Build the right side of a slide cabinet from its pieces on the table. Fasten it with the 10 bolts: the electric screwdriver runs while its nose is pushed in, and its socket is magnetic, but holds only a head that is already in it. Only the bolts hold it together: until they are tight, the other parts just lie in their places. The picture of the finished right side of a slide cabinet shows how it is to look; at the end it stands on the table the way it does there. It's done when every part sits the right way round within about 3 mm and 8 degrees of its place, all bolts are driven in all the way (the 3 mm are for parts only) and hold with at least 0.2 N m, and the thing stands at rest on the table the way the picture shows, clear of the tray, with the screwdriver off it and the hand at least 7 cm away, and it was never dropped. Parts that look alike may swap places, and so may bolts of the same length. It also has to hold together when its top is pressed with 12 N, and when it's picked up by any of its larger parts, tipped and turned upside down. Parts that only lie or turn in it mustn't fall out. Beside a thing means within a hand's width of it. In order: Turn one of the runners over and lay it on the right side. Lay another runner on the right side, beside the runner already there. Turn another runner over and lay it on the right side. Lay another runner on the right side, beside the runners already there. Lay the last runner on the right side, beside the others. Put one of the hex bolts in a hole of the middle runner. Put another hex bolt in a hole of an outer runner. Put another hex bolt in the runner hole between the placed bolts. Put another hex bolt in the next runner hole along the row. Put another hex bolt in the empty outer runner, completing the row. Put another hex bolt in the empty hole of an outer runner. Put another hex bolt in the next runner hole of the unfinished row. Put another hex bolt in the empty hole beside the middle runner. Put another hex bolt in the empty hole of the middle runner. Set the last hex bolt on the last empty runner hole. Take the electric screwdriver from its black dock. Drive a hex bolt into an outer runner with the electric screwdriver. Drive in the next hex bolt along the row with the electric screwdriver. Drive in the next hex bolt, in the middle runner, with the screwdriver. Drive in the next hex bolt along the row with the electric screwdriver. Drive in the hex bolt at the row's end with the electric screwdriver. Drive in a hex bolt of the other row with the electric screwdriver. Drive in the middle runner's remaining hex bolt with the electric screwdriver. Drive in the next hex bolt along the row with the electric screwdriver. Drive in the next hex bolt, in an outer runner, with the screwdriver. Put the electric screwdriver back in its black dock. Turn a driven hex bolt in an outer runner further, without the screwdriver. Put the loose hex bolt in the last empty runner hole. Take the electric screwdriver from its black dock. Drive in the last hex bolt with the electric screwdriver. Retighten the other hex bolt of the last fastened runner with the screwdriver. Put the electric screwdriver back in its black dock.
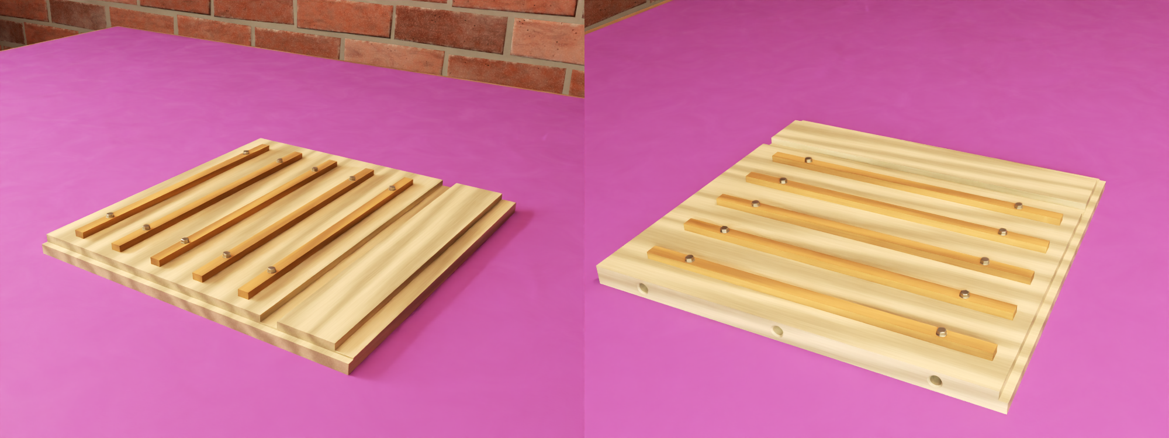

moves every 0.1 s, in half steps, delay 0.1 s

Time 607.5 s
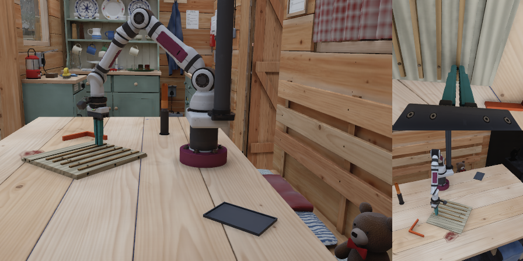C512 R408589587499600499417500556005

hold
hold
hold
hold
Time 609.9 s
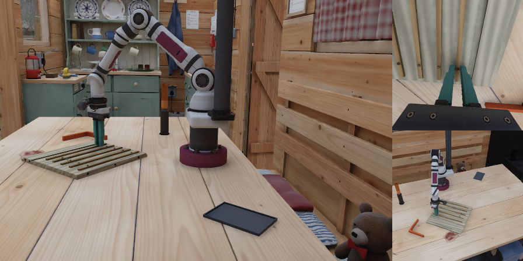C512 R408590587500600499417500556013

R500498500500508500500
R500496500500518500500
R500496500500530500500
R500494500500540500500
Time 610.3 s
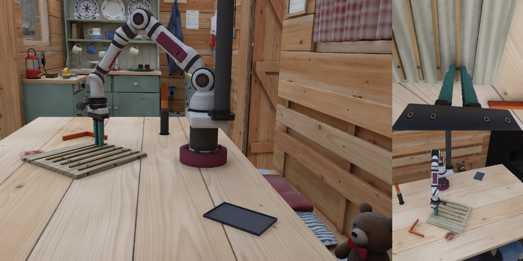C512 R408590587500600499425500566013

R500494500500540500500
R497496499500530500500
R497498499500518500500
hold
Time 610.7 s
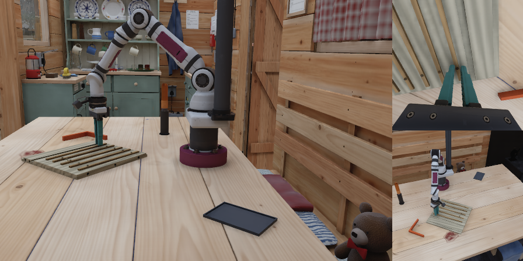C512 R408589587500600499440500580013

hold
hold
hold
hold
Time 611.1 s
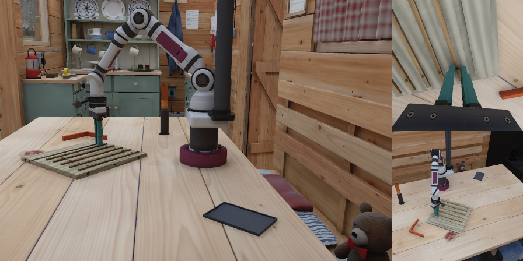C512 R408589587500600499441500581013

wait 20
R500500500500498500500
hold
R500500500500498500500
R500502500500500500487
hold
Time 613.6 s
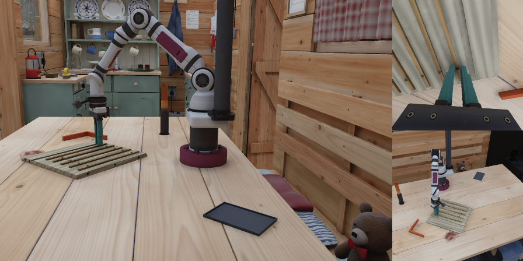C512 R408589587500600499440500580013

hold
hold
hold
hold
